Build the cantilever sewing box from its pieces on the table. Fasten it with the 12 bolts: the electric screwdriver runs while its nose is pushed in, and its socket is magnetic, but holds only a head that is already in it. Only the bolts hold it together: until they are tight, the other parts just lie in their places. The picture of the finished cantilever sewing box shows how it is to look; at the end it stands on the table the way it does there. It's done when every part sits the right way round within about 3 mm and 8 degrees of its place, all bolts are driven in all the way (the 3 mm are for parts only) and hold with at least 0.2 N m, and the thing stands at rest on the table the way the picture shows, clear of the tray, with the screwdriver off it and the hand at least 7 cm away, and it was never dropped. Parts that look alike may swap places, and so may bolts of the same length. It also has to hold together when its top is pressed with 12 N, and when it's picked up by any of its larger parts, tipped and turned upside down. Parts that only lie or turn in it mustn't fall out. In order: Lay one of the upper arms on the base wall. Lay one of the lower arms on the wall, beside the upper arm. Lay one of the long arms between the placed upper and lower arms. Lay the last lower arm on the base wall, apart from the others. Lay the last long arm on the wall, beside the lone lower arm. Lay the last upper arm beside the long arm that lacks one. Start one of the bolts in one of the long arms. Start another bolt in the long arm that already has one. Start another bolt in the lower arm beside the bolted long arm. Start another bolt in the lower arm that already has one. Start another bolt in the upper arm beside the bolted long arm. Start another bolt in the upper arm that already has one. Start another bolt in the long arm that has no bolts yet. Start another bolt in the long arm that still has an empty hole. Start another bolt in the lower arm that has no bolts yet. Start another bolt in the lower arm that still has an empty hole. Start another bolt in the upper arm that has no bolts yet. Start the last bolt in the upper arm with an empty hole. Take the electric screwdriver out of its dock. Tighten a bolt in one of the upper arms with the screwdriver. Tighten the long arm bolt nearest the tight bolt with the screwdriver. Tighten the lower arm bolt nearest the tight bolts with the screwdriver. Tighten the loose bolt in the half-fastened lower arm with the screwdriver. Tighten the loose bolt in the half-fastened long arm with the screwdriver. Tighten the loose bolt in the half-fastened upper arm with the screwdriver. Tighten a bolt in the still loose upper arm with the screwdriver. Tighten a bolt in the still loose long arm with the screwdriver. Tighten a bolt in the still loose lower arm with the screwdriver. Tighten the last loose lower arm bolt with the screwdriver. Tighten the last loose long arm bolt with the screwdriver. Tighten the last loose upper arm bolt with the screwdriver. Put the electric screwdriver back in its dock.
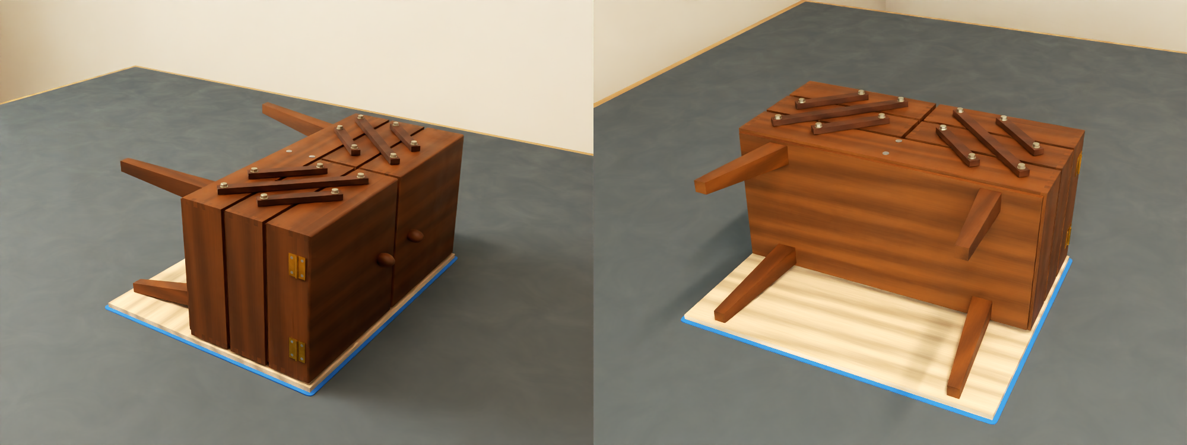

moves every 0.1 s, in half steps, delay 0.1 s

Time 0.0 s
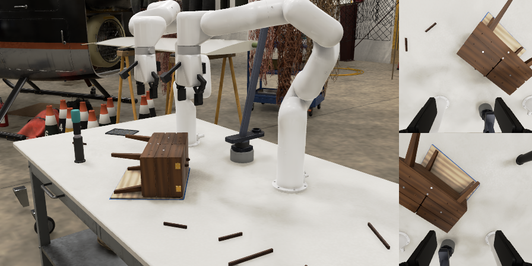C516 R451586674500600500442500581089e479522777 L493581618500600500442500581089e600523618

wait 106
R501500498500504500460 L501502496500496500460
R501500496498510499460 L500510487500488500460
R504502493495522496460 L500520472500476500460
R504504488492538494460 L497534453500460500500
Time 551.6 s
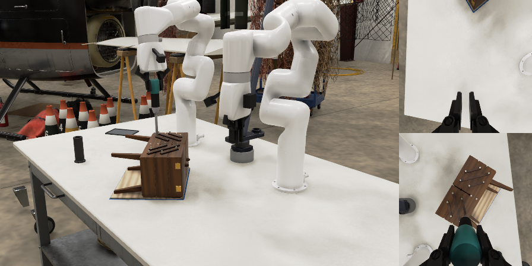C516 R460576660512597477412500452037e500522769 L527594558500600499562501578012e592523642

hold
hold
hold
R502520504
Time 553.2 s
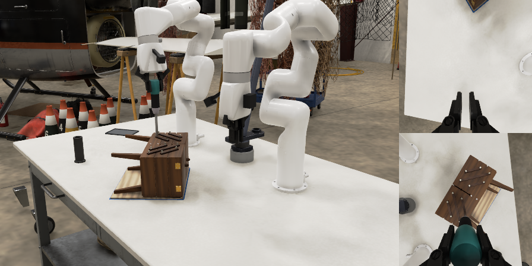C516 R460576660512597478413499452037e500522769 L527594558500600499562501578012e592523642

hold
hold
hold
hold
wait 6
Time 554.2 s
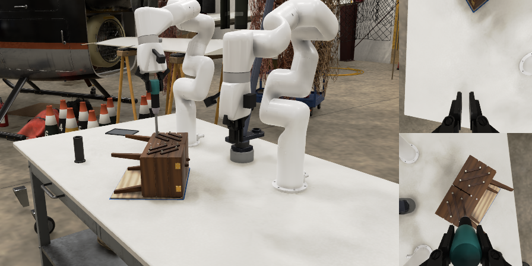C516 R460576660512597477412499452037e500522769 L527594558500600499562501578012e592523642

R502518504
R502510504
R502500504
R499488504
R499482504
R499474507
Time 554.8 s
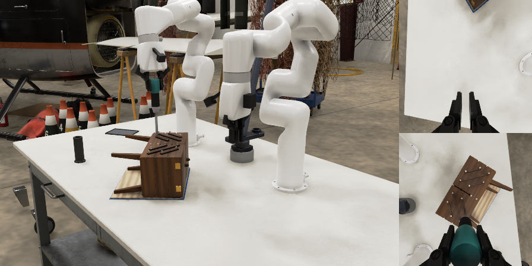C516 R460575660512597477412499452037e501522769 L527594558500600499562501578012e592523642

R501470514
R504484529
R505488535
R506494533
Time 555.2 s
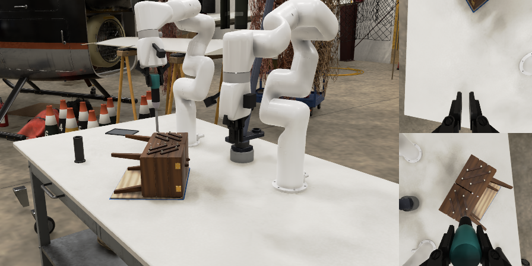C516 R460571663512597479412501452037e501523770 L527594558500600499562501578012e592523642

R504496524
R503498515
R501498508
hold
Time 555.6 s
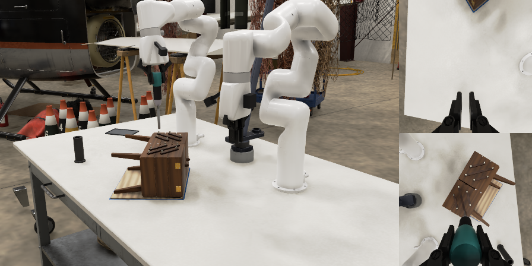C516 R461570669512597479412500452037e505524774 L527594558500600499562501578012e592523642

hold
hold
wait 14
R499498502
R496502505
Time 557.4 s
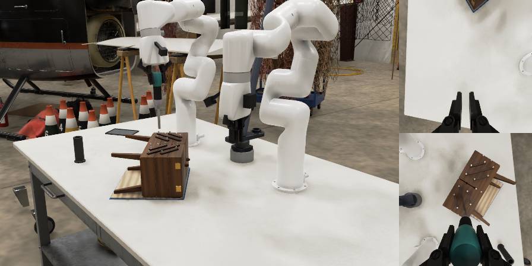C516 R462571669512597479412501452037e505525775 L527594558500600499562501578012e592523642

R495506506
R492508506
R493506505
R496506505
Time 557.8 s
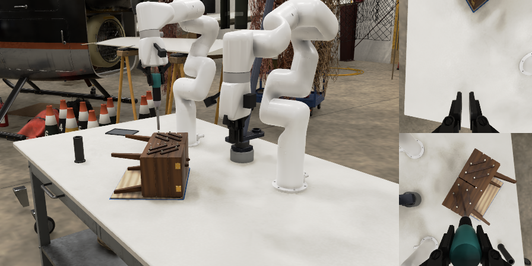C516 R460572670512597479412500452037e505525775 L527594558500600499562501578012e592523642

R500506503
R502506501
R503508503
R503508503
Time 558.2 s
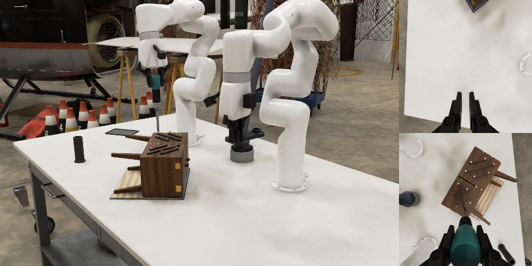C516 R460574671512597479412500452037e506525775 L527594558500600499562501578012e592523642

R502514504
R502520504
R502522504
R502524501
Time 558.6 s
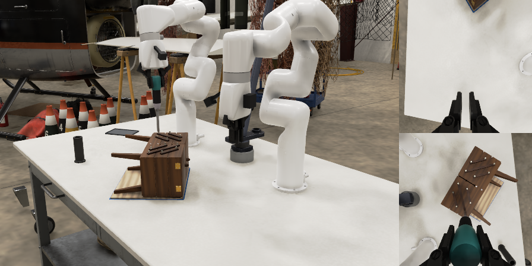C516 R460575671512597478412500452037e507525776 L527594558500600499562501578012e592523642

R502526501
R500528503
R503524503
R500522503
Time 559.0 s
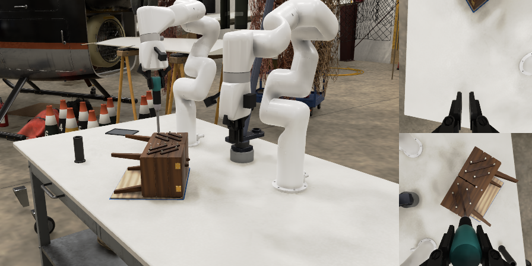C516 R460575671512597478412499452037e507526777 L527594558500600499562501578012e592523642

hold
hold
hold
hold
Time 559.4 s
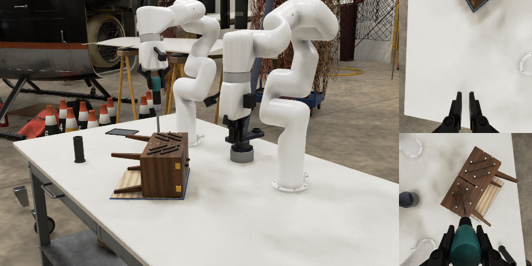C516 R460576671512597478412500452037e507526777 L527594558500600499562501578012e592523642

hold
hold
hold
hold
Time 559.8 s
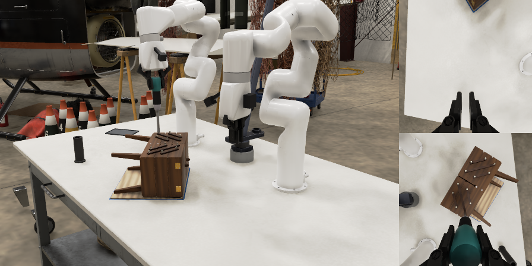C516 R460576671512597478412500452037e507526777 L527594558500600499562501578012e592523642

R502520501
hold
hold
R502520504
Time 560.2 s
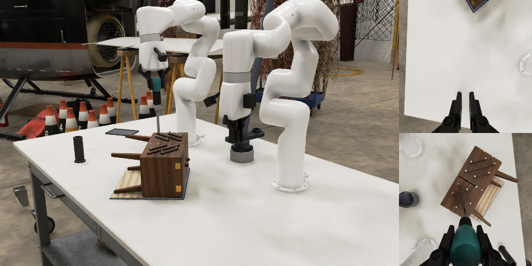C516 R460576671512597478412500452037e507525776 L527594558500600499562501578012e592523642

hold
R502520504
hold
hold
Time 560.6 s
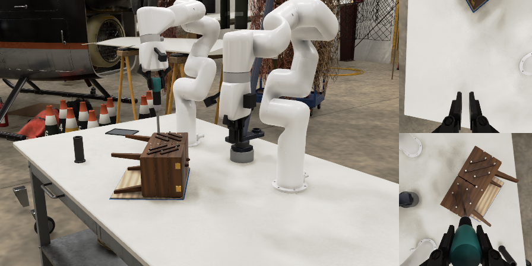C516 R461576671512597478412499452037e507526777 L527594558500600499562501578012e592523642

R502520504
hold
hold
hold
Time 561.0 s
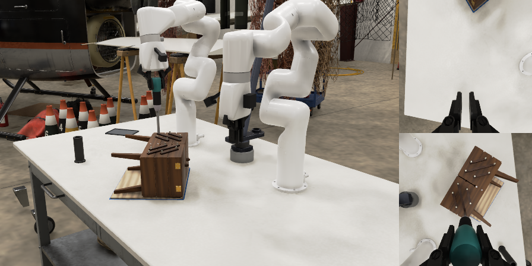C516 R461576671511597477412499452037e507526777 L527594558500600499562501578012e592523642

hold
hold
hold
hold
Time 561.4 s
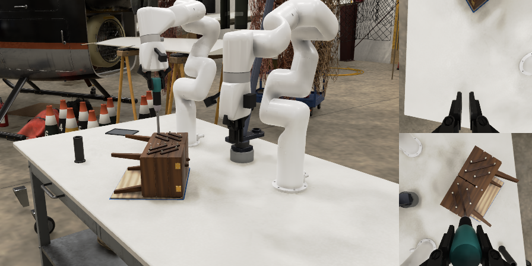C516 R461576671511597477412499452037e507526777 L527594558500600499562501578012e592523642

hold
hold
R500520503
hold
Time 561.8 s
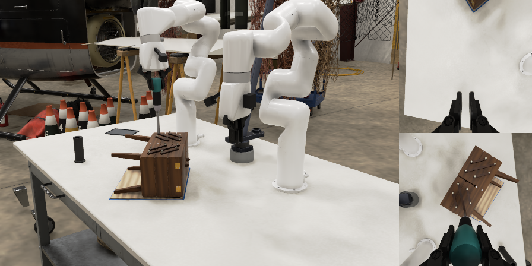C516 R461576671511597477412499452037e507526777 L527594558500600499562501578012e592523642

hold
hold
hold
hold
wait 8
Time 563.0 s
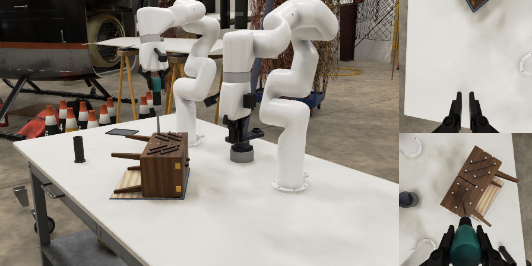C516 R461576671511597477412499452037e507526777 L527594558500600499562501578012e592523642

hold
hold
hold
hold
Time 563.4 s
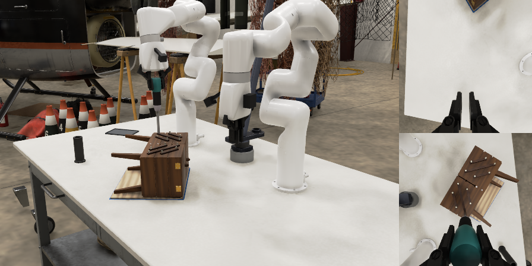C516 R461576671511597477412499452037e507526777 L527594558500600499562501578012e592523642

hold
hold
hold
hold
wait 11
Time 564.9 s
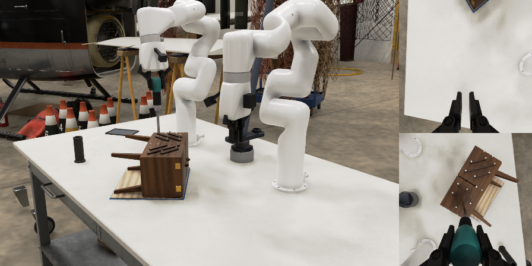C516 R461576671511597477412499452037e507526777 L527594558500600499562501578012e592523642

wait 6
R500516503
R500510503
R500500503
R500488503
